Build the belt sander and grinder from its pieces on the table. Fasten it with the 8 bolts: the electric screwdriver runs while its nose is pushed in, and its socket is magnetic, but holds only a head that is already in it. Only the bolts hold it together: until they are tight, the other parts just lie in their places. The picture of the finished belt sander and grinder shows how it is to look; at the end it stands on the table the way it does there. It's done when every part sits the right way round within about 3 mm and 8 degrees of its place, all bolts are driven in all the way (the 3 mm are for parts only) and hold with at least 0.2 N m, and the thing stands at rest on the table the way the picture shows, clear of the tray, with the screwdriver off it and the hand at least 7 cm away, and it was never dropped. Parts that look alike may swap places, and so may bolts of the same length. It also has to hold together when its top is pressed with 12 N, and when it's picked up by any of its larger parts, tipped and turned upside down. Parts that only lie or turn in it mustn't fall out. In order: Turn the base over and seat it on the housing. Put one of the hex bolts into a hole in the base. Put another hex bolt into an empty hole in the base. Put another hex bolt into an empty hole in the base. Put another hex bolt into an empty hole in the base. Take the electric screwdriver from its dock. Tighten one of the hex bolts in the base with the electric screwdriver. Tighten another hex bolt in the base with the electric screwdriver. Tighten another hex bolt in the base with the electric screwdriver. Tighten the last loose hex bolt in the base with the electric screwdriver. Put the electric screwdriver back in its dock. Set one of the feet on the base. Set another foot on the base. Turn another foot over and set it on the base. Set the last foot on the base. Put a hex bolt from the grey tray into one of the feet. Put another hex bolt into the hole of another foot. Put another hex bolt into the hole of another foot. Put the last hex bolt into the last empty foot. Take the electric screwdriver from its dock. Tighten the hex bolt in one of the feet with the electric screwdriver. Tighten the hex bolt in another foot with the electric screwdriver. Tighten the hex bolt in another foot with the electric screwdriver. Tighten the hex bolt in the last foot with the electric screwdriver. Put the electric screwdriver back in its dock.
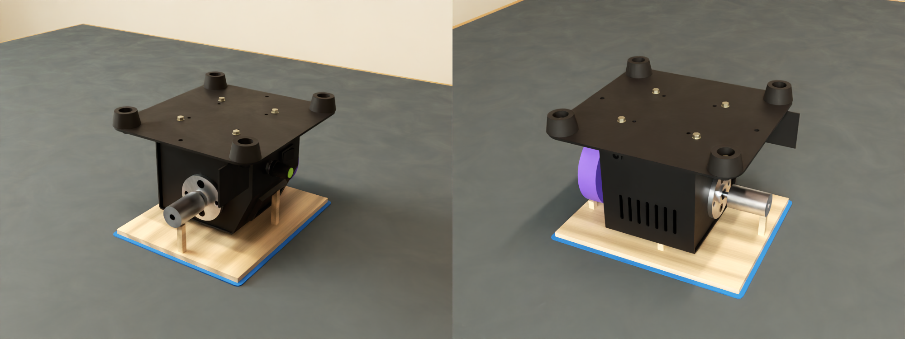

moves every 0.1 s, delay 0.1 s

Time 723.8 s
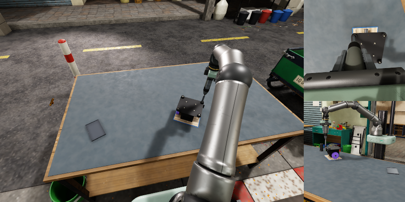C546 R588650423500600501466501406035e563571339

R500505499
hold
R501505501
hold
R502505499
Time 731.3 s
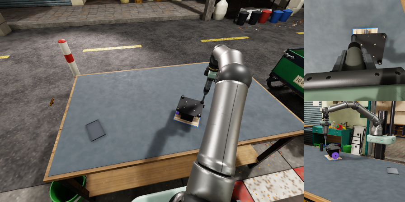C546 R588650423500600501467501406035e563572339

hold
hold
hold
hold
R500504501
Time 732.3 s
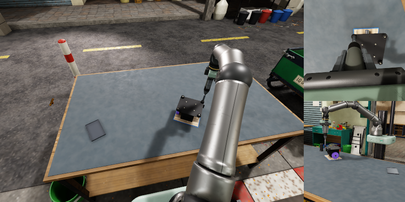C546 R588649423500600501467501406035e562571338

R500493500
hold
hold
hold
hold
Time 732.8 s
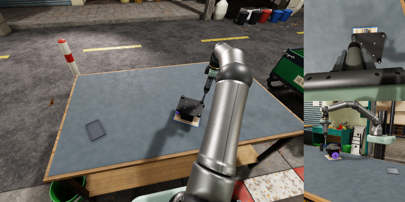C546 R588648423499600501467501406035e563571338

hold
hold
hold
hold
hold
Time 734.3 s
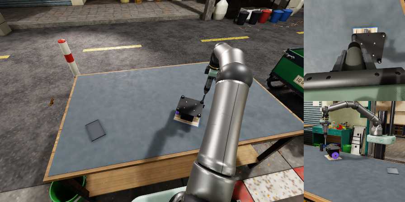C546 R588648423499600501466501406035e563571338

hold
hold
hold
hold
hold
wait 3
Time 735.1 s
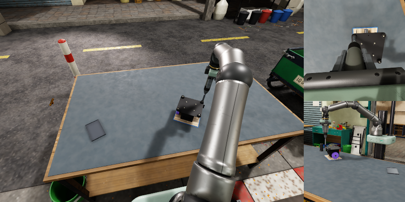C546 R588648423499600501467501406035e563571338

hold
hold
hold
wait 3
R499499500
R499500500
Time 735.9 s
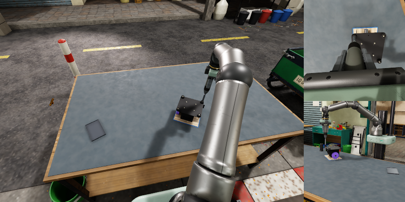C546 R588648423499600501466501406035e563571338

hold
R500500500
R500500500
R500500500
R500500500
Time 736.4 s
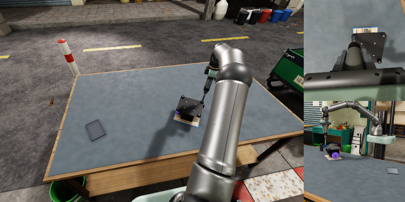C546 R588648423499600501466501406035e563571339

R500500499
hold
R501500499
R501500500
hold
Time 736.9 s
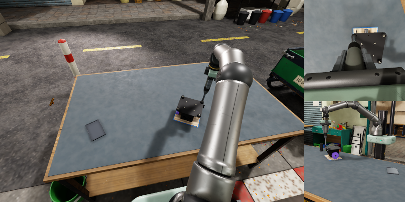C546 R588649423499600501467501406035e563571338

R499500501
hold
R499499500
hold
hold
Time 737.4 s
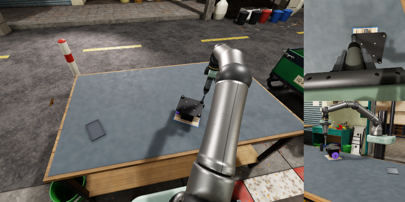C546 R588649423499600501466501406035e563571339

R501499500
hold
hold
hold
hold
hold
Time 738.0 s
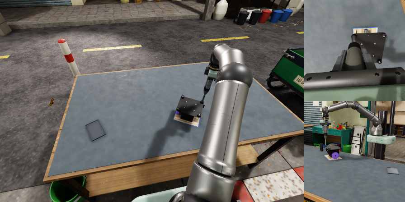C546 R588649423499600501466501406035e563572339

hold
hold
hold
R500501500
R500503500
R500505500
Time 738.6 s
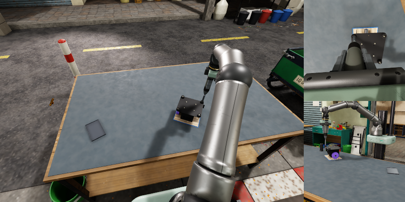C546 R588649423499600501466501406035e563572339

R500506500
R499506500
hold
R499505500
hold
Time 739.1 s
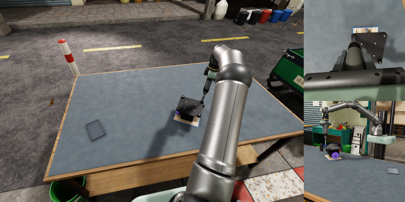C546 R588650424499600502467502406035e563572339

R500505498
R499506498
hold
R501505499
hold
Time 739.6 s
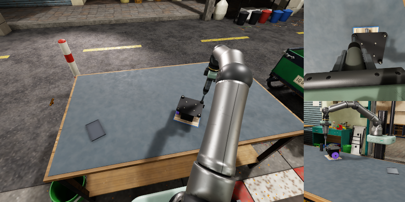C546 R588650423500600503467502406035e563571338

R500506498
R500506500
R502506500
hold
R501505499
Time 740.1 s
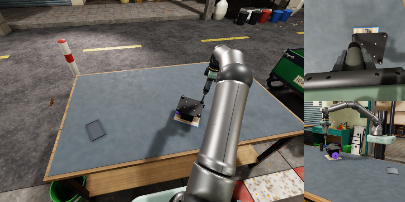C546 R588650423500600502467502406035e563571339

hold
R501506501
hold
R501506500
hold
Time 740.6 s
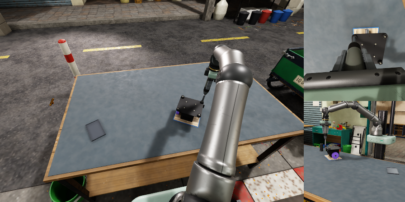C546 R588650423499600501467500406035e563573339

R500506501
R501505501
R500505500
R499507500
R499506500
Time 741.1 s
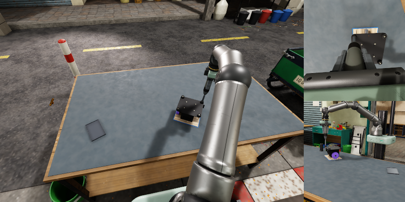C546 R588650424499600500467500406035e563573340

hold
R501506499
hold
hold
hold
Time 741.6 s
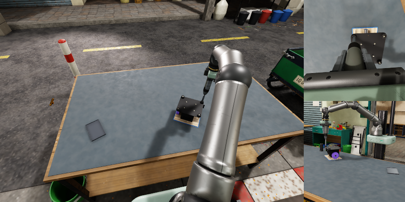C546 R588650424499600501467501406035e563572339

hold
hold
hold
hold
hold
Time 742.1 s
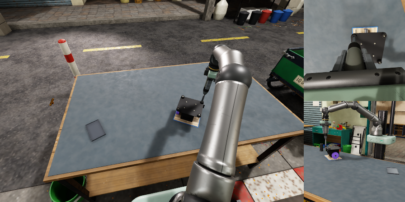C546 R588650424499600501467501406035e563572339

hold
R500506500
hold
hold
hold
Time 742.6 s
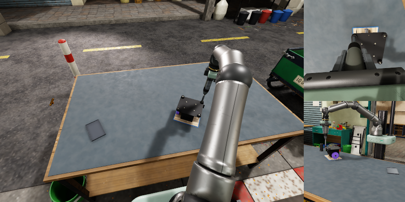C546 R588651424499600502467501406035e563572339

hold
hold
hold
hold
hold
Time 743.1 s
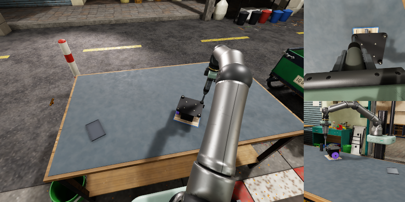C546 R588651423499600501467501406035e563572339

hold
R501506501
hold
hold
hold
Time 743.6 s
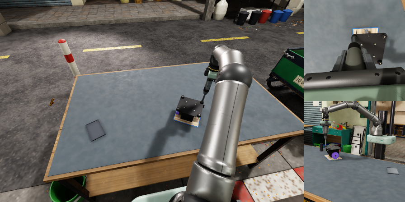C546 R588651423499600500467500406035e563572339

hold
hold
R500507500
R499506500
hold
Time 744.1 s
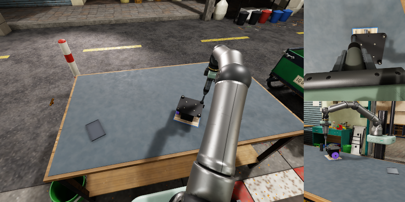C546 R588651423499600501467500406035e563572339

hold
hold
R500507500
hold
hold
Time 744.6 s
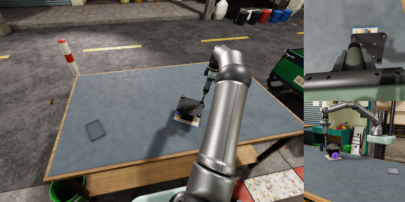C546 R588651424499600501467501406035e563572339

hold
hold
hold
hold
hold
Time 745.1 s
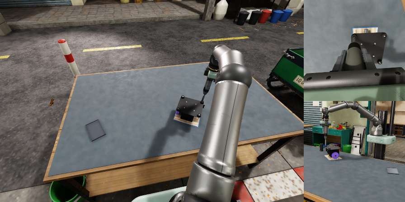C546 R588651424499600502467501406035e563572339

hold
hold
hold
hold
hold
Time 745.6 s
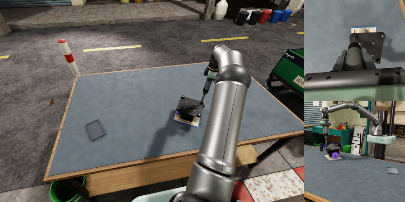C546 R587651424497600502467501406035e564573339

hold
hold
hold
hold
hold
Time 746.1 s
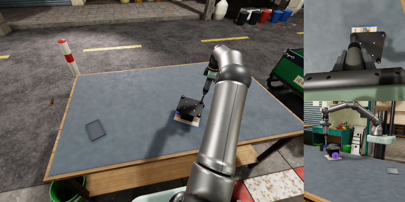C546 R588651424498600503467502406035e563572339

hold
R495506500
hold
hold
hold
